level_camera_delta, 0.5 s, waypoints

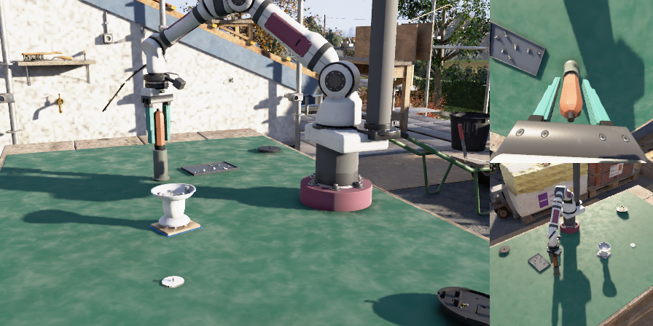R -237 272 1389, 0 100 0, -63 0 -77, 44. Camera 391, 0 24 97, 100 1 0

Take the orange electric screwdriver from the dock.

R500500500500500500456
